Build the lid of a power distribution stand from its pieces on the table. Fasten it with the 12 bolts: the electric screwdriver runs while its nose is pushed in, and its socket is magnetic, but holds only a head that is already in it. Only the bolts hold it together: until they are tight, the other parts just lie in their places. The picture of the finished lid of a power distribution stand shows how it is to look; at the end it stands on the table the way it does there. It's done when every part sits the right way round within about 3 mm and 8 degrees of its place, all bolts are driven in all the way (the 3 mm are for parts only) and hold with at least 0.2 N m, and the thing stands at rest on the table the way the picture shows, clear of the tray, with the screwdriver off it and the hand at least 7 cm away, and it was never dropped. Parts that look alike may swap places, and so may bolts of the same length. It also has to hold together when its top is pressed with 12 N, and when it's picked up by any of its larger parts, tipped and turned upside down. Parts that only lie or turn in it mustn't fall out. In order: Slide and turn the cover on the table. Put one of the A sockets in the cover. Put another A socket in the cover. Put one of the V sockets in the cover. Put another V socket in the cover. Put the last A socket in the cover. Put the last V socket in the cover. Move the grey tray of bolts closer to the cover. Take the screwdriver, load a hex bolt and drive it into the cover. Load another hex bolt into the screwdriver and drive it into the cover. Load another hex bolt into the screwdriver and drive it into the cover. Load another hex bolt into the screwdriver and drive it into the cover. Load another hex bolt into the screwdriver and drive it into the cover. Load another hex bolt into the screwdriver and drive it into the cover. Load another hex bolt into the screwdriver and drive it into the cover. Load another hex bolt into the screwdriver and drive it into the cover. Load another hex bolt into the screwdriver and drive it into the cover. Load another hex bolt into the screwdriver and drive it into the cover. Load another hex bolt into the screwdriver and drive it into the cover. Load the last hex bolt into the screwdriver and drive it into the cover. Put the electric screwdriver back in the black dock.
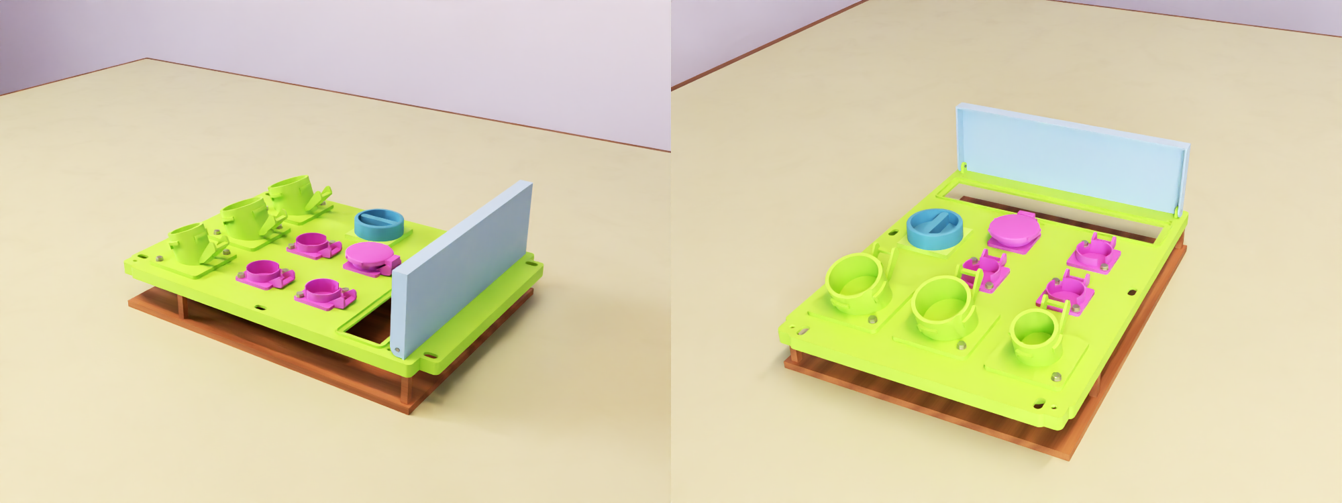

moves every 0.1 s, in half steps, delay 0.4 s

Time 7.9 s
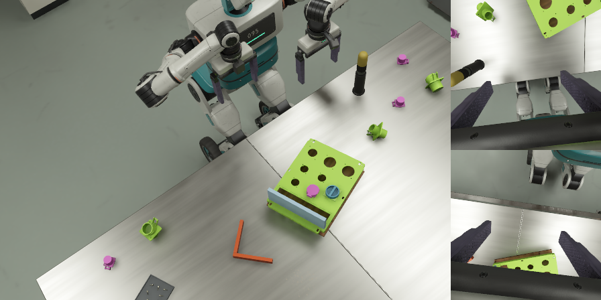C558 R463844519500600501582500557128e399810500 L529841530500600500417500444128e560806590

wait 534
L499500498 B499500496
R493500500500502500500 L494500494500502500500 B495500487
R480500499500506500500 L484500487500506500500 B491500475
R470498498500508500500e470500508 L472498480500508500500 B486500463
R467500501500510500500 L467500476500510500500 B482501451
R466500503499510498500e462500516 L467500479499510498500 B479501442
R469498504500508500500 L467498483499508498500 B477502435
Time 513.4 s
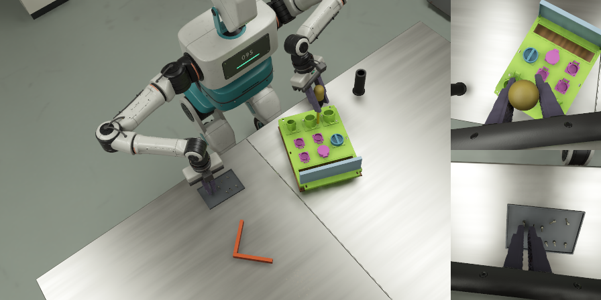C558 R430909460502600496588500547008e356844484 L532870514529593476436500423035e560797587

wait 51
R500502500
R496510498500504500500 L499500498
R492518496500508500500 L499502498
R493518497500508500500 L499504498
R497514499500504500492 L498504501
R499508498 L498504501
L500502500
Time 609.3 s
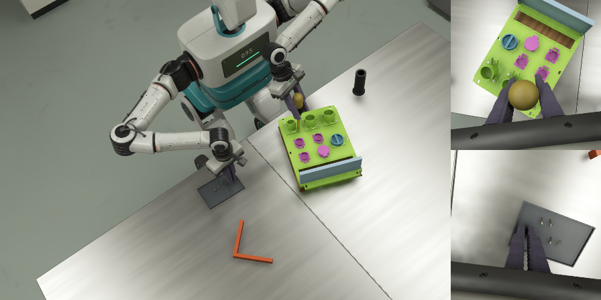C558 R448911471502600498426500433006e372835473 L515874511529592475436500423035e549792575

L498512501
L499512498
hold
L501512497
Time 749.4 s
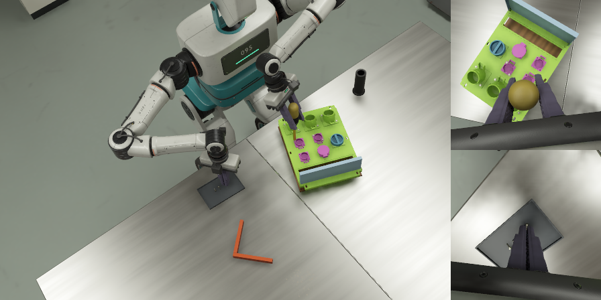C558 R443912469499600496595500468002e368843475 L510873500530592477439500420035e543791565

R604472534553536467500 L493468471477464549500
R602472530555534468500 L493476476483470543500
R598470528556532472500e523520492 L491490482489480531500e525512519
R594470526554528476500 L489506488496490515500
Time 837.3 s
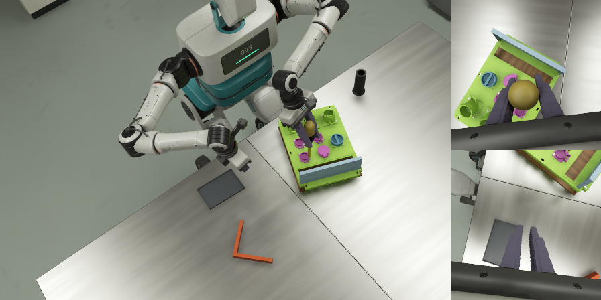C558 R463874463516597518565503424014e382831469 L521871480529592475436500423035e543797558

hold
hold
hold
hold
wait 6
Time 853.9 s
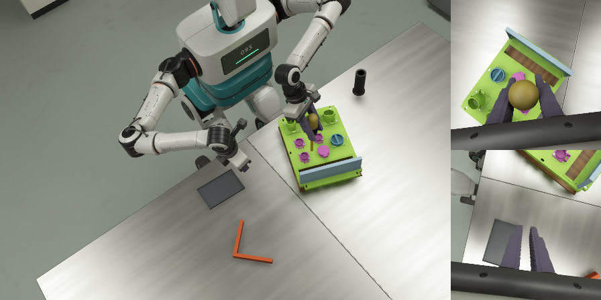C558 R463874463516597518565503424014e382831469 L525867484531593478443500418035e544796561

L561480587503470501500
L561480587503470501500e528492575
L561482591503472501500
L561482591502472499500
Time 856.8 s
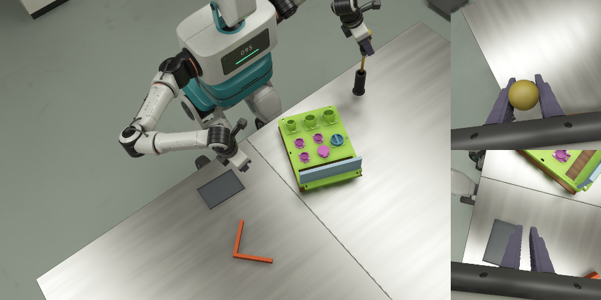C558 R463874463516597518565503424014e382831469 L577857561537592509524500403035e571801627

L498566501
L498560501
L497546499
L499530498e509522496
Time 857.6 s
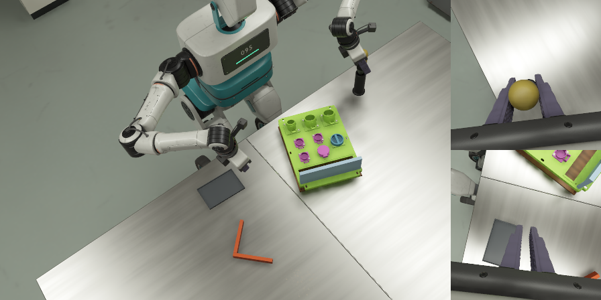C558 R463874463516597518565503424014e382831469 L576881561537592509524500403035e576809625

hold
hold
hold
hold
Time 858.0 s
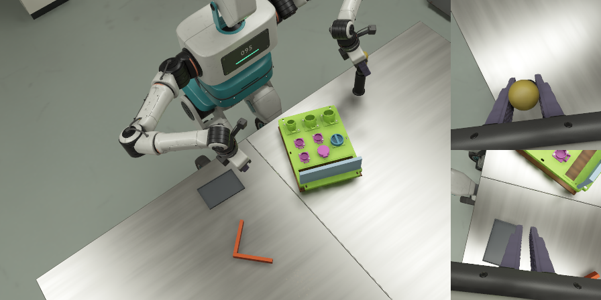C558 R463874463516597518565503424014e382831469 L577884561538592509524500403035e577811625

hold
L497502499500500500527
hold
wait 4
L497494499
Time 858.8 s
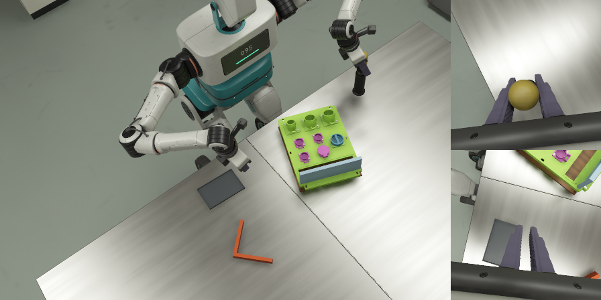C558 R463874463516597518565503424014e382831469 L577884561538592509524500403035e577811625

L491476497
L482456495
L477442494
L475432495
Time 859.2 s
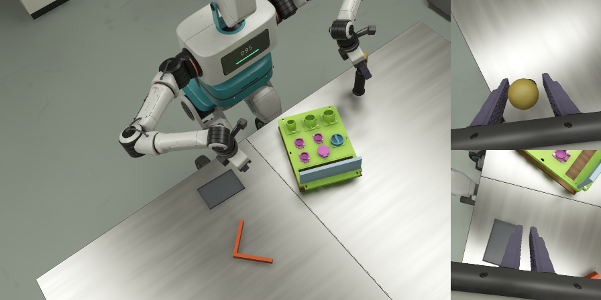C558 R463874463516597518565503424014e382831469 L576884561537592509524500403062e577811625

L479424494e482462495
L485424496
L493434497
L498454501
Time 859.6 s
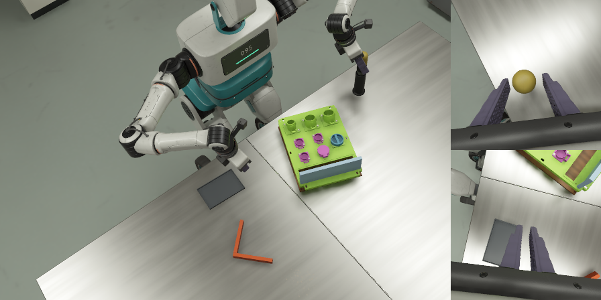C558 R463874463516597518565503424014e382831469 L572873560537592509524500403062e575808624

L501478502
hold
L500500500
hold
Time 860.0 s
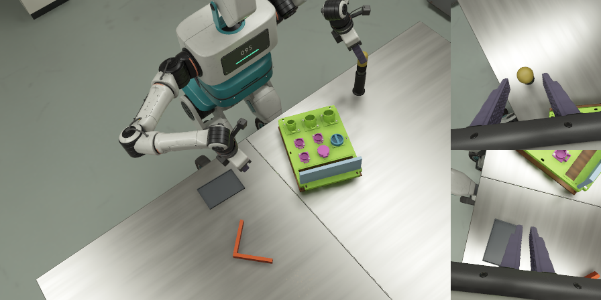C558 R463874463516597518565503424014e382831469 L570858559537592509524499403062e572801623

hold
hold
hold
hold
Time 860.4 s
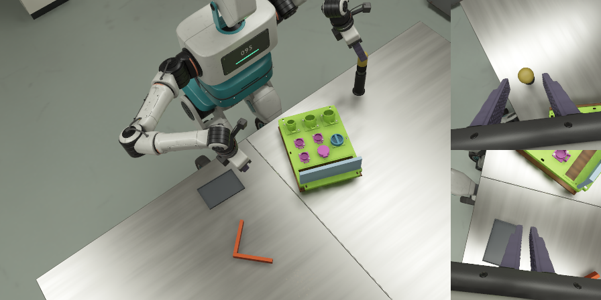C558 R463874463516597518565503424014e382831469 L570856560537592509524500403062e571800623

hold
hold
hold
hold
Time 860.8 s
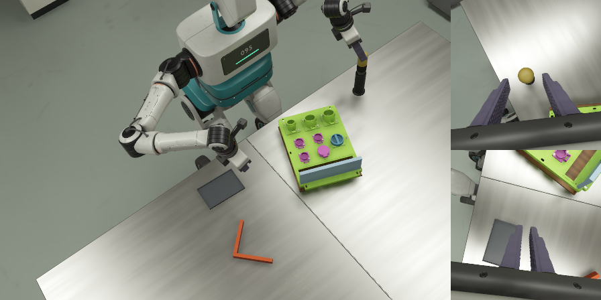C558 R463874463516597518565503424014e382831469 L570856560537592509524500403062e571800623

done
